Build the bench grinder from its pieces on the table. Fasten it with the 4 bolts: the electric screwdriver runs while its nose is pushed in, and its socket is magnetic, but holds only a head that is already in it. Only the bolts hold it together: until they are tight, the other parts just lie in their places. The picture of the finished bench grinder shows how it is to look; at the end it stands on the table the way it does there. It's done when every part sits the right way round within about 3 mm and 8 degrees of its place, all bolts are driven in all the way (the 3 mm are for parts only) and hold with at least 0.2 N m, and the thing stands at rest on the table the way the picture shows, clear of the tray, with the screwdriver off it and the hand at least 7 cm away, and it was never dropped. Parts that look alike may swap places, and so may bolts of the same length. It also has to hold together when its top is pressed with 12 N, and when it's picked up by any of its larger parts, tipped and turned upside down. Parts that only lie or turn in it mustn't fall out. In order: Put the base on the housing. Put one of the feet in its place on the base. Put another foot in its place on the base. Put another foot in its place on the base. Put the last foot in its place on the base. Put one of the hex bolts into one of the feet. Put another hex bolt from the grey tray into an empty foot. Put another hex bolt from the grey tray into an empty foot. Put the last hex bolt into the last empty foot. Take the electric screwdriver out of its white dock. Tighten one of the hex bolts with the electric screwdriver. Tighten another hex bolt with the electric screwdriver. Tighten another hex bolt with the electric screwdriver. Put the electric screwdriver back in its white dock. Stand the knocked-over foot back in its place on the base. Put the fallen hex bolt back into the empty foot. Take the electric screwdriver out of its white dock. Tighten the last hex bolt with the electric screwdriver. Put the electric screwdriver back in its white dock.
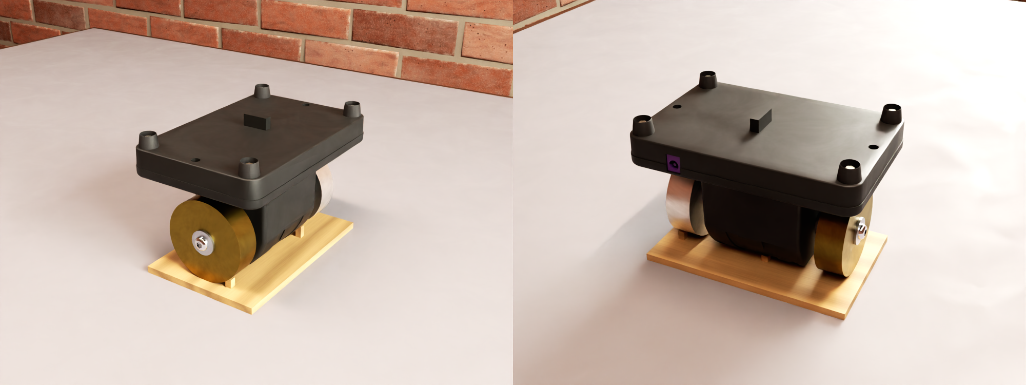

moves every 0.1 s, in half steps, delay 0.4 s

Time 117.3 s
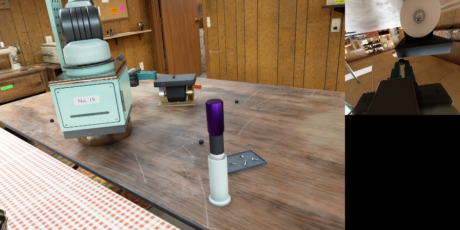C520 R476569554595500470530501595014e408489568

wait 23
R501502503
R501506503
R502508501
R502508501
R500506500
R500504500
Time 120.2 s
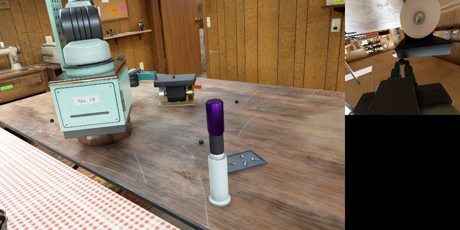C520 R477570555595500470530501595014e409489568

R500504500
hold
R500502500500500500515
R500500500500500500511
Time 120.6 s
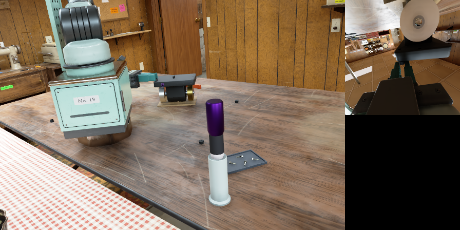C520 R477571555595500470530501595014e409491569

hold
hold
hold
hold
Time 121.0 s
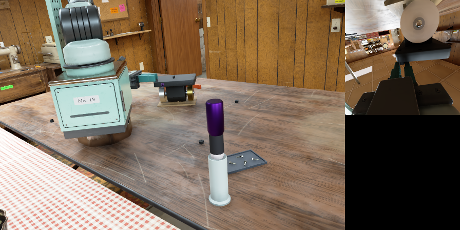C520 R477572555595500470530501595014e409491569

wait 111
R500494500
R500484500500500500507
R504470495505504497500
R508460488513512498500
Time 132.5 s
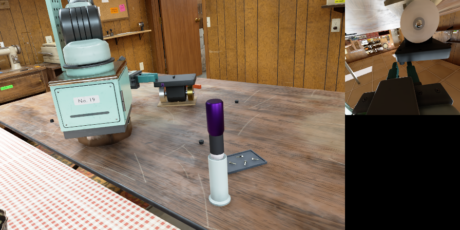C520 R477572555595500470530501595025e409491569

R514454482522522497500
R521450475533530494500
R524456472538534491500
R524462470541536490500
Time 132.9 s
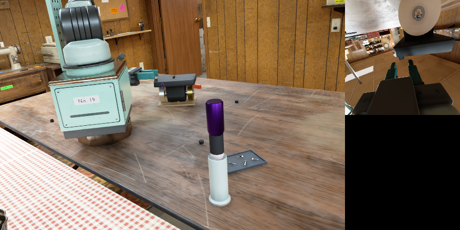C520 R477567554595500468532498595032e409488568

R521472473539536489500
R523476476539538489500
R521484481537536489500
R520488483537536484500
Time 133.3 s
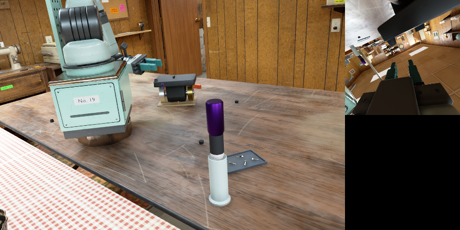C520 R482557549585507448552474582032e416475565

R519492485535536484500
R521496488535538484500
R520500490535538484500
R521502492533536481500
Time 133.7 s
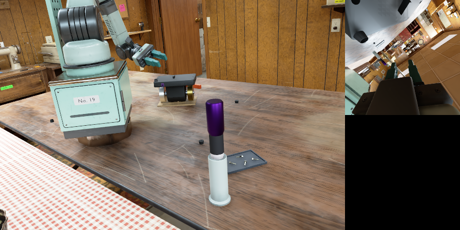C520 R486553544571517432566451557032e425466562

R521506494532536479500
R523508495532538479500
R522510497531538481500
R525510500530538478500
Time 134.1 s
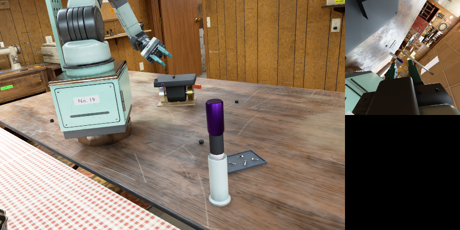C520 R491552541551531420569430517032e433462560

R527514502528538478500
R530518503530540478500
R530520505528540478500
R534520507526540477500
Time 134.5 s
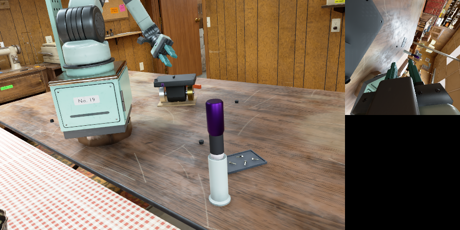C520 R496554540533544417557420480032e441461559

R537522508526540477500
R537524508527540475500
R540526507525540474500
R542528507524542476500
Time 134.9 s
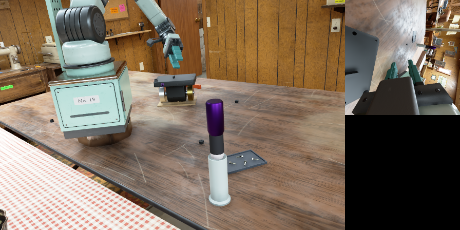C520 R503558541517558420531420449032e449461557

R546528507524542476500
R549530505523542476500
R550530508523542476500
R554530507523544476500
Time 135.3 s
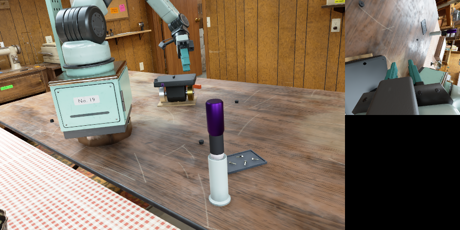C520 R511563543505571429498429429032e457463556

R557530506523544476500
R558530504520542477500
R560534503520544477500
R561536501520544477500
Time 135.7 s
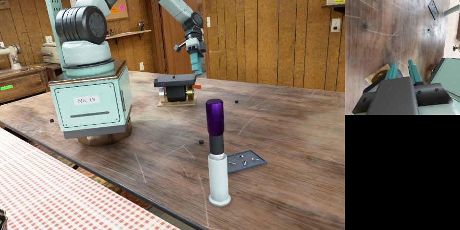C520 R520569544498580441466444425032e466467555

R564540497521544475500
R566544496521544475500
R570548493520544477500
R575550490522544478500
